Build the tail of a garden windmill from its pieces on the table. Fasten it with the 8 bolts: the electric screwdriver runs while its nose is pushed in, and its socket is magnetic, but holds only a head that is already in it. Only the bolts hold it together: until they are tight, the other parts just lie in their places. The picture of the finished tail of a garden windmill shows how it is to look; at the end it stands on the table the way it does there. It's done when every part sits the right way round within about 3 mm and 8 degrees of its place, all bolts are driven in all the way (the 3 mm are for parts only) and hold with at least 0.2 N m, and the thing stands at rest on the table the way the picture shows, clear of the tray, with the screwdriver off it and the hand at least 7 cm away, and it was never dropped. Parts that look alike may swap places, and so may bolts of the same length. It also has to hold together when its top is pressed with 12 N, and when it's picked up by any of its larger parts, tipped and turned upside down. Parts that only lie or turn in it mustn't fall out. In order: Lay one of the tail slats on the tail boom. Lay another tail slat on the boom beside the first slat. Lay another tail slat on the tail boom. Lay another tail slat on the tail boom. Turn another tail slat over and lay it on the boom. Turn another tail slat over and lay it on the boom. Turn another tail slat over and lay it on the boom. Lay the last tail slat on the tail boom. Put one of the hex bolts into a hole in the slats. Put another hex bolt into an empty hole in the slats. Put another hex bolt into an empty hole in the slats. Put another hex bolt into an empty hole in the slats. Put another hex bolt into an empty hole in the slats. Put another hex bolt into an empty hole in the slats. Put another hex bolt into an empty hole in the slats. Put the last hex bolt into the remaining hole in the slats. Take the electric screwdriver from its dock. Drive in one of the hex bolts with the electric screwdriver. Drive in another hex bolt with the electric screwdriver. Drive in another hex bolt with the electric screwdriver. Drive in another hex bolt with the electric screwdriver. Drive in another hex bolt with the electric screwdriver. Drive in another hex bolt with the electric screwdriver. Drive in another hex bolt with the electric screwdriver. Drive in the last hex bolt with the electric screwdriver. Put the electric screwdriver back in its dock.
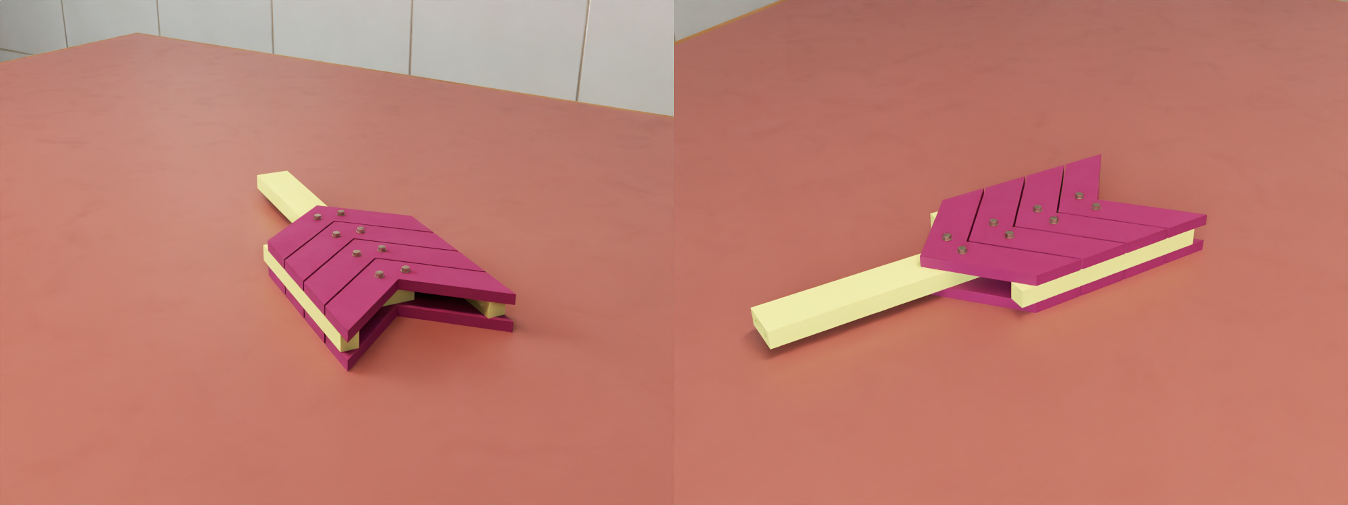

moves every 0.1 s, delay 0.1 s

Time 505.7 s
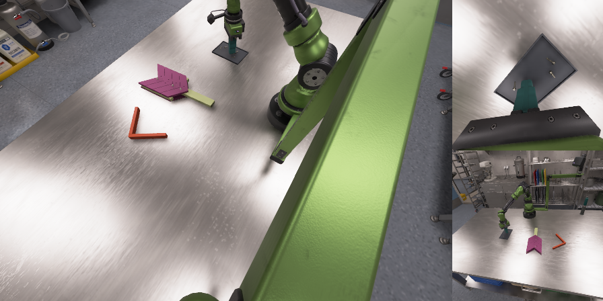C567 R502626431500600500471500596000e506521370

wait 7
R500502499
hold
R500500499
R500498499
R499496498500500500526
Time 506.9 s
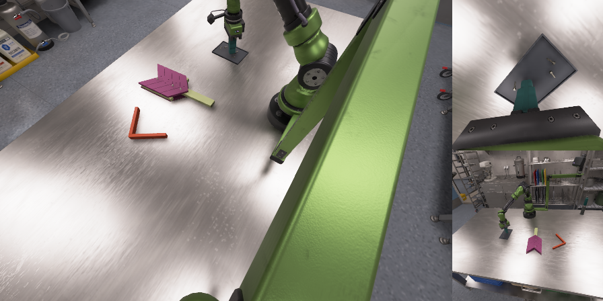C567 R502626431500600500471500596000e506521369

R498495498
R498496498
hold
hold
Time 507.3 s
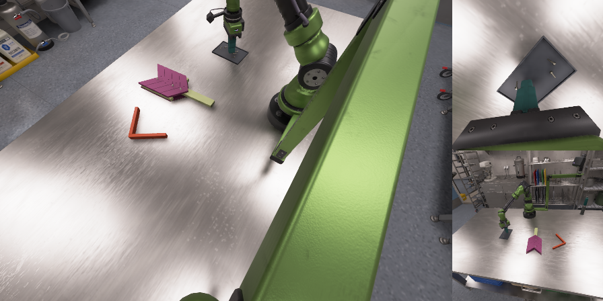C567 R502624430500600500471500596004e506520368

R500500500
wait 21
R500500500500500500492
hold
hold
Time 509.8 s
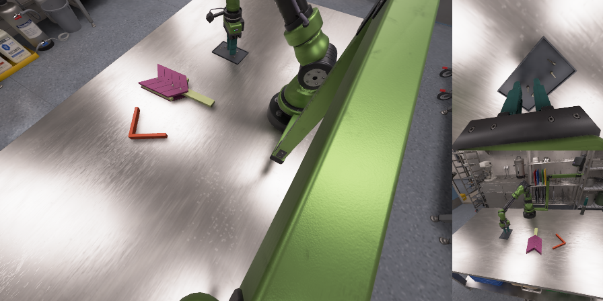C567 R501624430500600500471500596026e506520368

R500500500500500500492
R500500500500500500494
hold
hold
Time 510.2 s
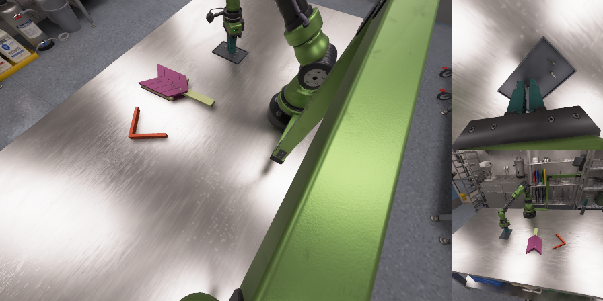C567 R501624430500600500471500596012e506520368

R500501500
R500504500
R501507500
R501508500
R501507500
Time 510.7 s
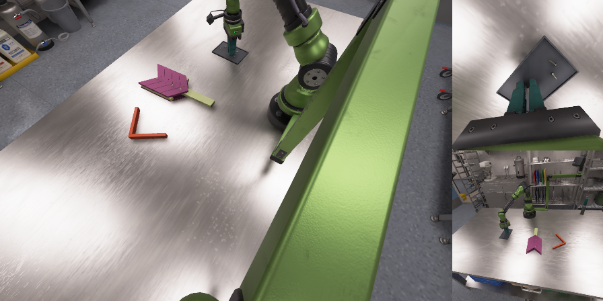C567 R502626430500600500471500596012e506520369

R500505500500500500495
R500503500
hold
hold
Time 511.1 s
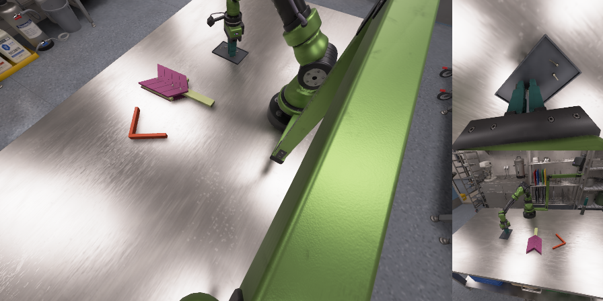C567 R502627430500600500471500596010e505521370

R500501499500500500497
hold
hold
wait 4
Re506497504
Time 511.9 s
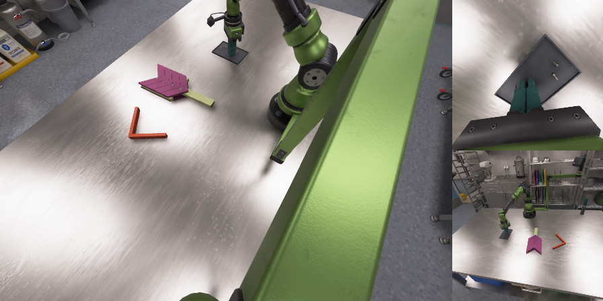C567 R502627430500600500471500596006e505521369

hold
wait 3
R500500500
R500497500
R498491499500499501500
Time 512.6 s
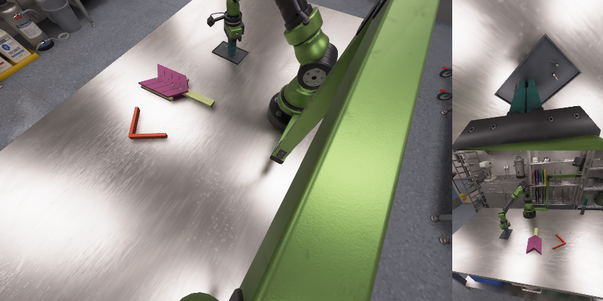C567 R502627430500600500471500596006e507520370

R494483496499497504500
R487478491498494508500
R478476484497491514500
R469477476494487520500
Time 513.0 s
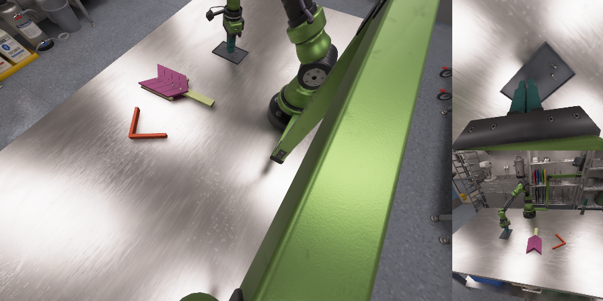C567 R499621428494600498466499594006e511516368

R461479467492484525500
R457482462489482528500
R456485458487480529500
R458487456485480529500
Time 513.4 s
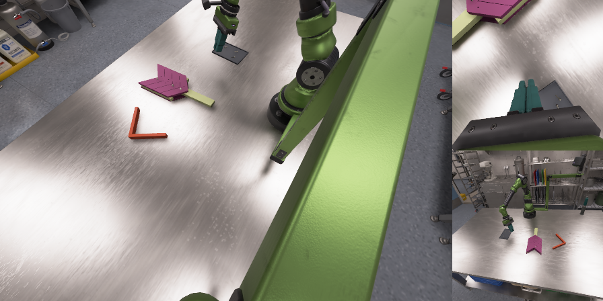C567 R484612415463591483447495585006e522508369

R459489454483480528500
R462491453480480527500
R465494452478480525500
R469498452477480523500
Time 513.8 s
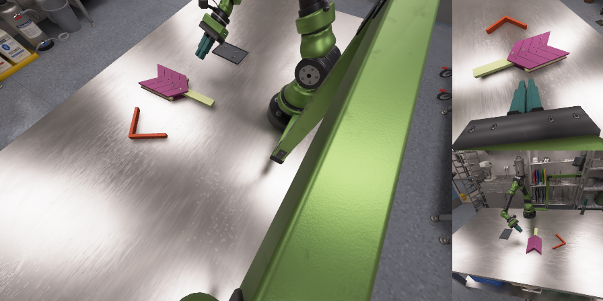C567 R467607396441562449428488568006e522513378

R473503453477481520500
R479507461480485516500
R485511472486489511500
R492513484492494506500
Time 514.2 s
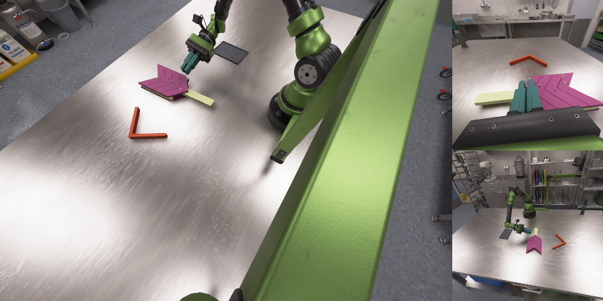C567 R455607377446524419416484551006e515528392

R497514493496497503500
R499511498
R499507499
R500504500
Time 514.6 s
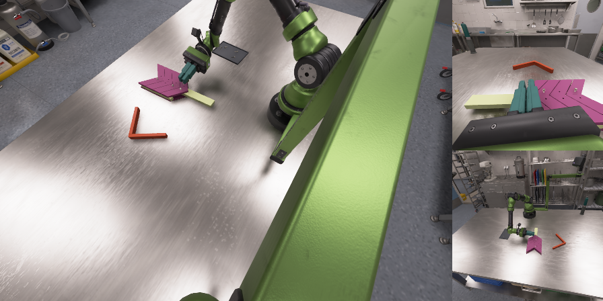C567 R453613372450513414414483547006e511537396

hold
R500500500
hold
hold
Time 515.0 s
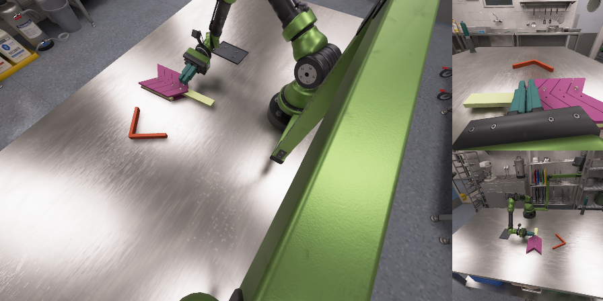C567 R453613372450514414414483548006e511538396

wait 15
R500501500501500499500
R500503500
R500504500502500499500
hold
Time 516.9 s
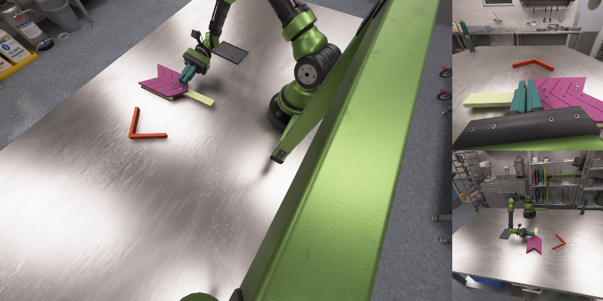C567 R453614372450515415414483547006e511538396

R500502500
R500502500
R500502500
hold
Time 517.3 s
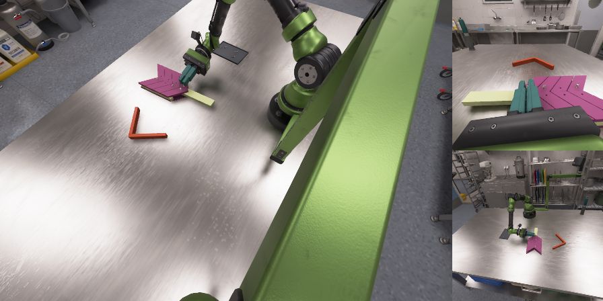C567 R453615372450516415414483547006e510538396

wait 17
R500501500
R500503500
R500503500500500500514
R500502500500500500507
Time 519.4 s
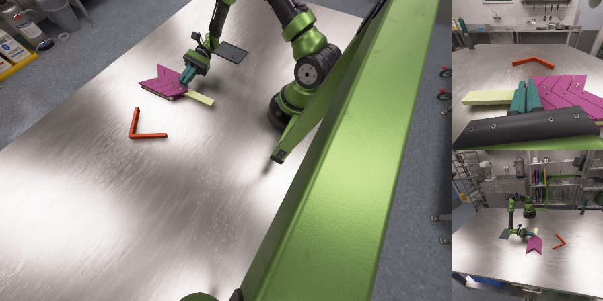C567 R453616372450516415413483547006e510538396

hold
R500500500
hold
hold
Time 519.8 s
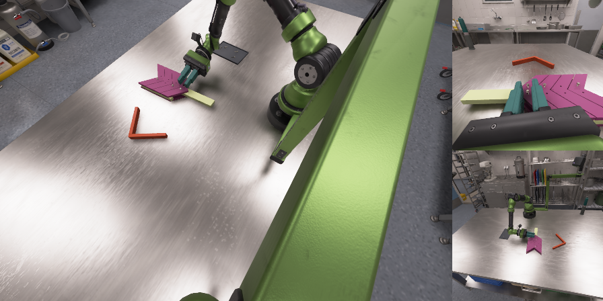C567 R453616372450516415413483547015e510539396

R500499500
R500497500
R501493501
R502489502501498500500
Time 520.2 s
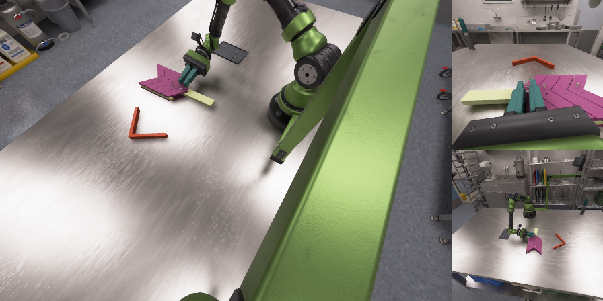C567 R453616372450516415413483547013e510538396

R506486505504494498504
R512484510508488496500
R518485517512482495500
R524490523516477495500
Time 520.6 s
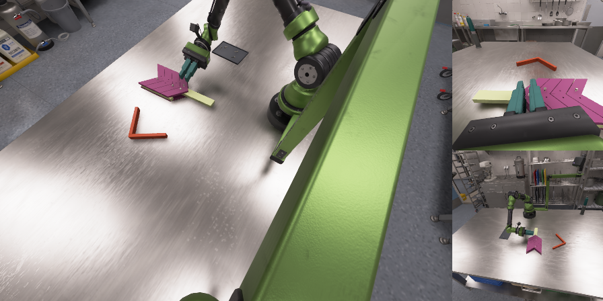C567 R456610375459523412409483538015e512533394

R529494527519473496497
R533497529522470497500
R534500531523469499500
R534502533523468502500
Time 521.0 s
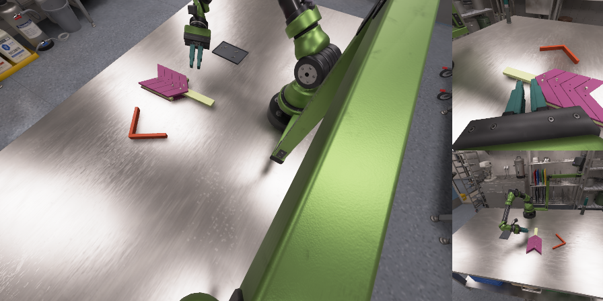C567 R468607386494549413401484497014e514530393

R533504533523469504500
R531505531521470506500
R531506530520470509500
R531507530520469511500
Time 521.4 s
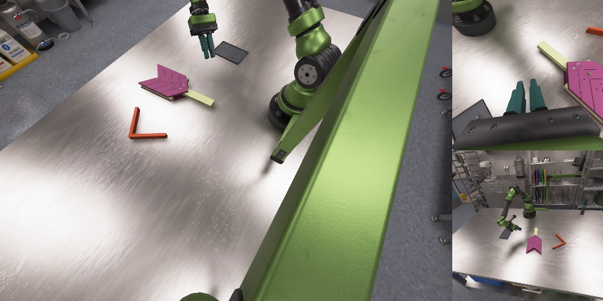C567 R481608400524575439414488450014e516525389

R531507531519469514500
R530509530517469516500
R528510528515470517500
R526512525513471518500
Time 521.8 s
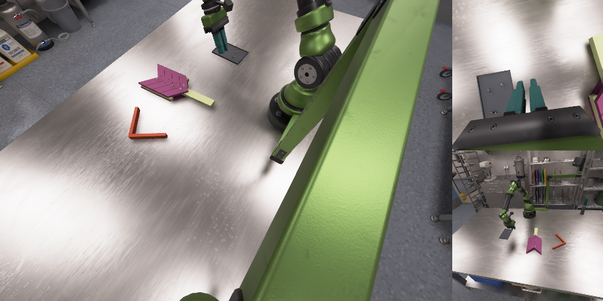C567 R495612413527593475448492415014e524514382

R524514522511474517500
R521517519508477516500
R515517514506482512500
R509516508504489507500
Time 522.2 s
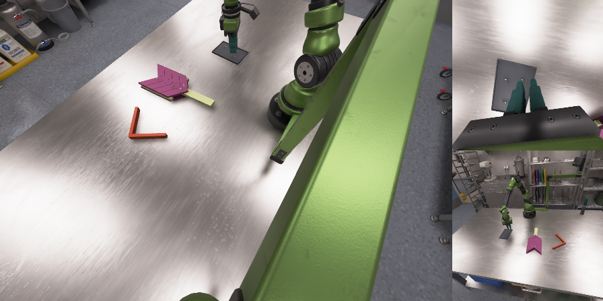C567 R505618423507600497486498401014e536508380

R504512503501495504500
R502508501
R501504500
hold
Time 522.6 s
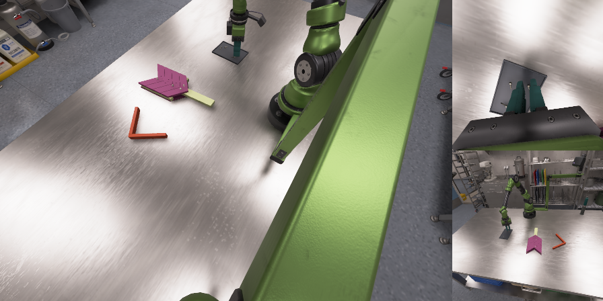C567 R507623425500600500496500400014e539508382

hold
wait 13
R500501500
R499503500
R499505500
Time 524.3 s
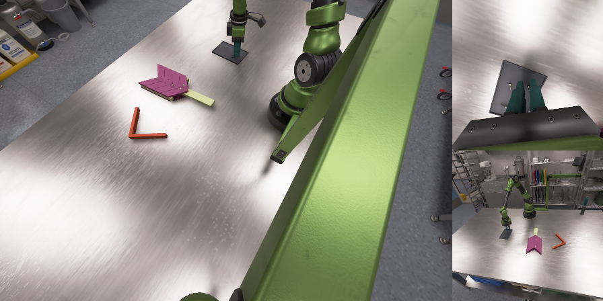C567 R507624425500600500496500400014e539508383

R500507500500499500500
R500508500
R500507500
R500505500501500500494
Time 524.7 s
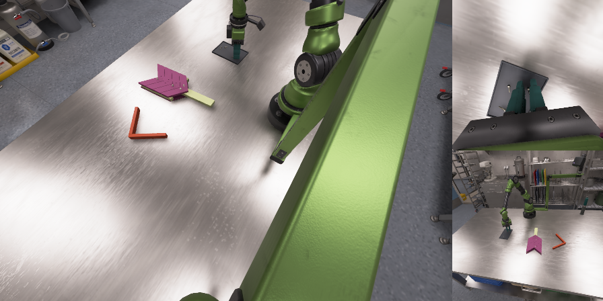C567 R507626425500600500497500400014e538510384

hold
hold
hold
hold
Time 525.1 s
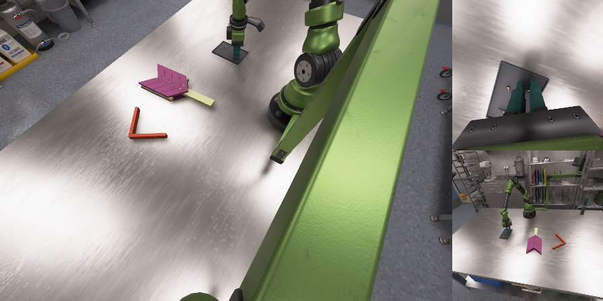C567 R507627425500600501497501400013e537510384

R500502500500500500497
hold
hold
hold
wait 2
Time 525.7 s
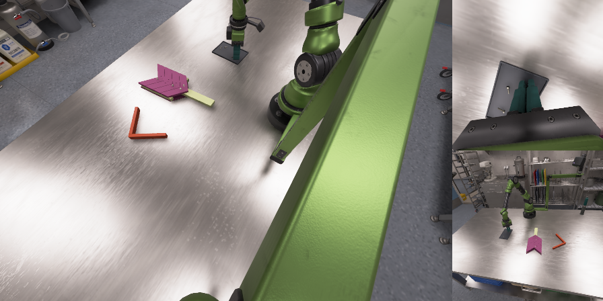C567 R507627425500600500497500400006e537510384

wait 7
R500500501
R500497500
R498489499500502498500
R494481498499505496500
R486476495498512492500
R479476491496519487500
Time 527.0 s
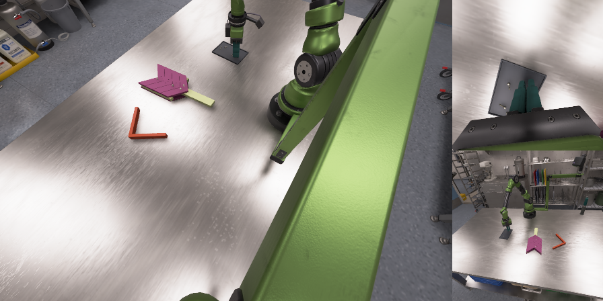C567 R506623424503600500493500400006e537509382

R473478487494525483500
R469483484493528481500
R465486480490530480500
R462487477487532480500
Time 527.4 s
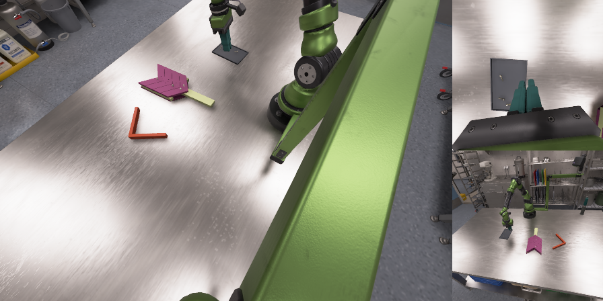C567 R496614419524596488460498408006e525512380

R460489474484533482500
R458491472482533484500
R456493471480534486500
R455494470478534489500
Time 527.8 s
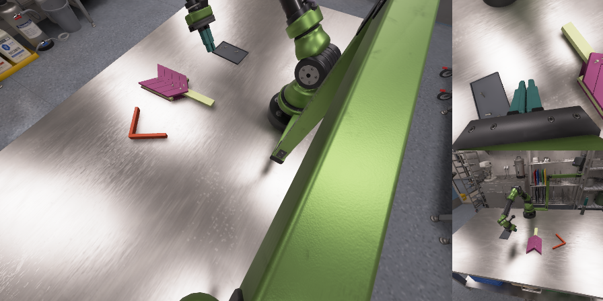C567 R479608408535582454422498438006e510528387

R454495469477534492500
R454496468476534495500
R453498468475534498500
R453500469475534501500
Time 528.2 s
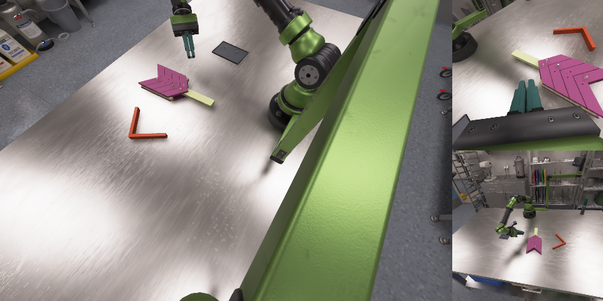C567 R459606395512557419401498483006e504542393

R456502471477532503500
R460505474480530505500
R467509480484526505500
R475513485488520504500
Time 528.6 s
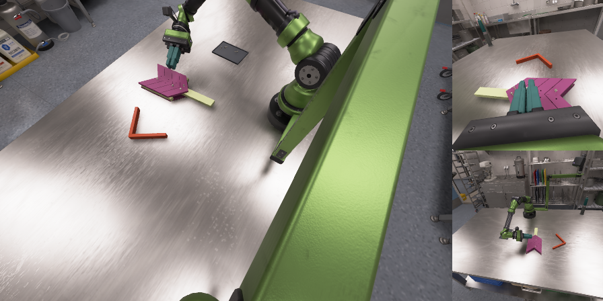C567 R441607382471526408404498529006e502544391

R485515492493513503500
R493514497
R498511499500502501500
R500506500
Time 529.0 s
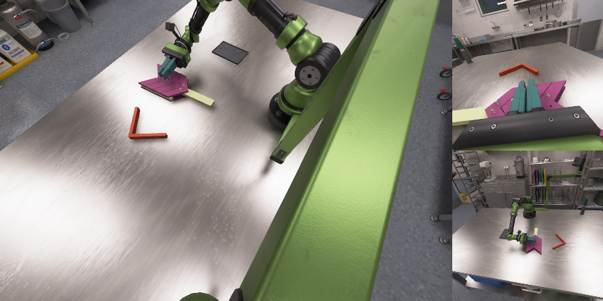C567 R433612377453514413412499547006e500547391

R500502500500501500500
R500501500
hold
hold
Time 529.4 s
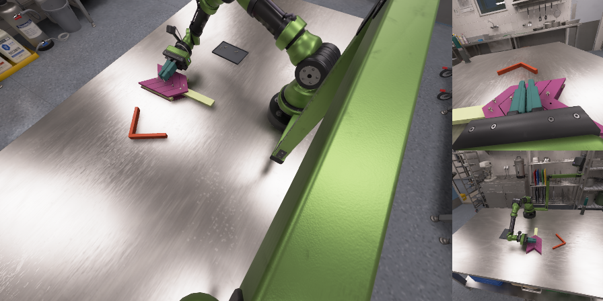C567 R433614377452514413412498548006e499548391

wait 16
R500501500
R500502500501500499500
R500502500
R500502500
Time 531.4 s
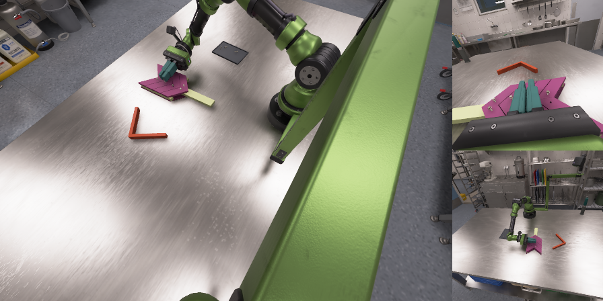C567 R433614377452515413412498548006e499548391

R500503500
hold
R500501500
hold
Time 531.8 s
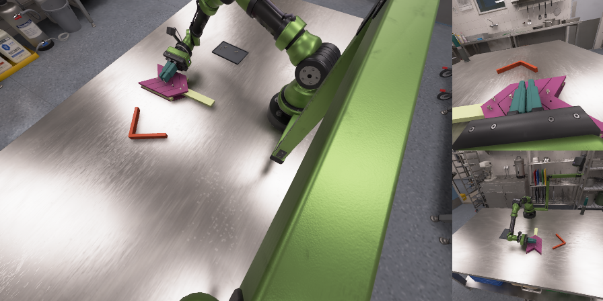C567 R433615377452515414412498548006e499549391

hold
hold
Re503500504
hold
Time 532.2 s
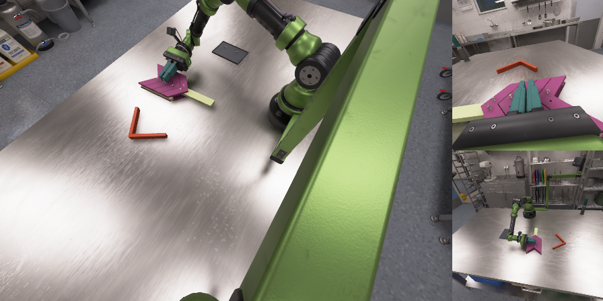C567 R433615377452515414412498548006e499549391

hold
hold
hold
hold
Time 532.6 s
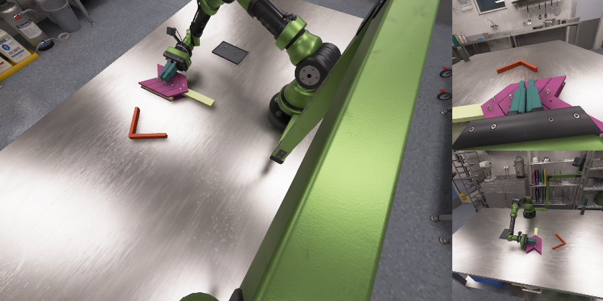C567 R433615377452515414412498548006e500549392

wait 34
R500501500
R500503500500500500507
R500503500
R500502500
hold
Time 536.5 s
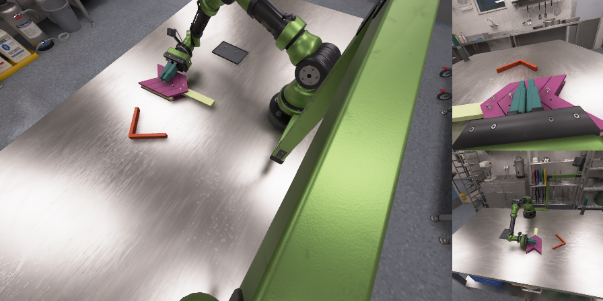C567 R433616377452515413412498548007e500549392

hold
R500498500
R500496500
R501492501501499500500
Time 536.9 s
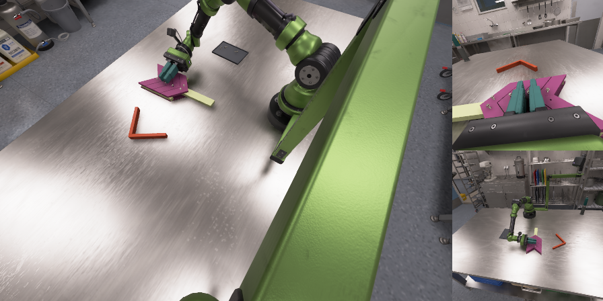C567 R433616377452515414412498548013e500549392

R503488502501498499500
R509485508504494498500
R517483515508489497500
R526485522513484496500
